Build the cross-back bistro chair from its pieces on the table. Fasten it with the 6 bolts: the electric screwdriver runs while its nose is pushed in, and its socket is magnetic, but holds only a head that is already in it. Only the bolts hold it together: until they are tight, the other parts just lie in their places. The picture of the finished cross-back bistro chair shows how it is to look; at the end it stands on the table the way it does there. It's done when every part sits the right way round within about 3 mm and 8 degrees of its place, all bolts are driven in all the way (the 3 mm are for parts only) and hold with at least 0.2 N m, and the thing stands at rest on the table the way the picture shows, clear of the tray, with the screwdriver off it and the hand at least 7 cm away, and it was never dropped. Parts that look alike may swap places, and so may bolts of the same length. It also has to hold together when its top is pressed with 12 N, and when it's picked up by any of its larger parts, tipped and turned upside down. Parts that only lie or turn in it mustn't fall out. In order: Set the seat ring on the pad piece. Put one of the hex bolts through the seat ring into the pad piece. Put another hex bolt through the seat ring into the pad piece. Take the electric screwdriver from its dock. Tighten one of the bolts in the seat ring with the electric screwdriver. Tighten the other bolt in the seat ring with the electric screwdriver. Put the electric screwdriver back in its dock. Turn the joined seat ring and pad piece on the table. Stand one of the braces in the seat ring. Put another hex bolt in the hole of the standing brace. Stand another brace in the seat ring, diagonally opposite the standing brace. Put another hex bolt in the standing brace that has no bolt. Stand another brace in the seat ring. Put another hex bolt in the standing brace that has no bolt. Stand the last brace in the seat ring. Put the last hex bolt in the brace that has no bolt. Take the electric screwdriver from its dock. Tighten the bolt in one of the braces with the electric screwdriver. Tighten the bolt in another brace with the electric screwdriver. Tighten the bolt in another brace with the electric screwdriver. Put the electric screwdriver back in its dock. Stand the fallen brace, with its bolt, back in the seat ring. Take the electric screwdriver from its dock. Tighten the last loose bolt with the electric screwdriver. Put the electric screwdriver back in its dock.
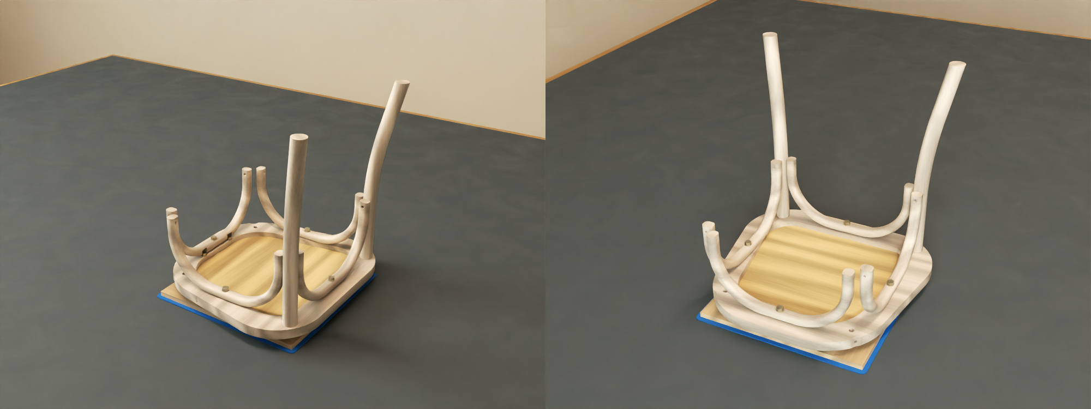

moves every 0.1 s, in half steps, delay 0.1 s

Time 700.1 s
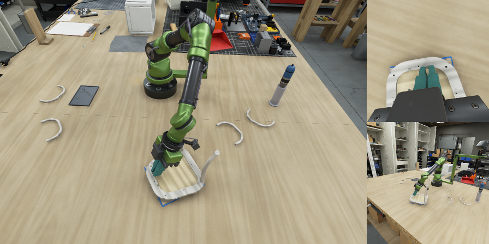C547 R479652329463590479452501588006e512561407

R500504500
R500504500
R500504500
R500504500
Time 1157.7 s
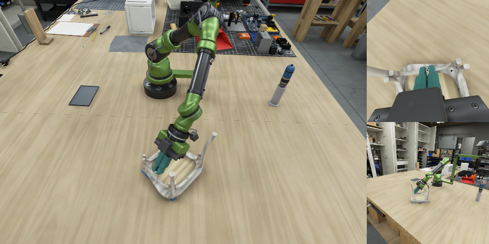C547 R481646326458579455426499567006e520560416

R500516500
R500508500
hold
hold
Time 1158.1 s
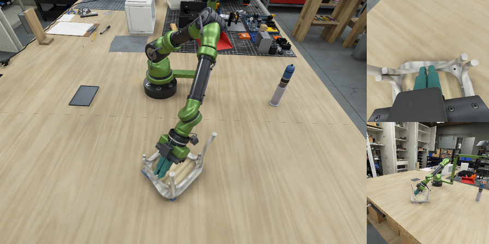C547 R481651326459579455426500567006e520562415

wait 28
R500502500
R502504499
hold
R499502498
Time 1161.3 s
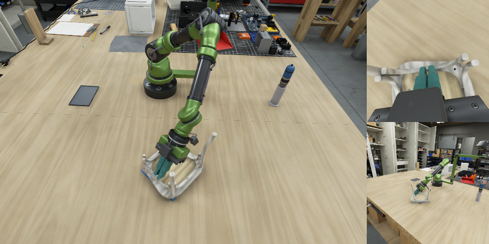C547 R482651325459579455426500567006e520562414

R499504498
hold
R500504500
hold
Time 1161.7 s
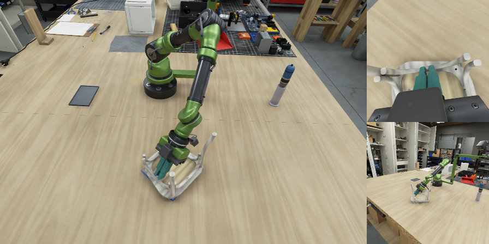C547 R482652325459579455426500567006e521563414

R500502500
hold
R500502500
hold
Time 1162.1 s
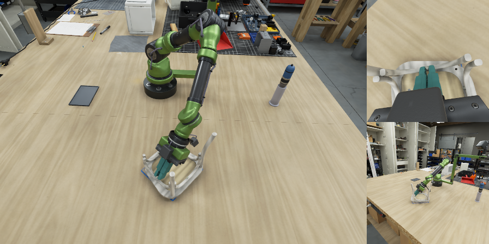C547 R482652325459579455426500567006e521563414

R500502500
R500502500
hold
hold
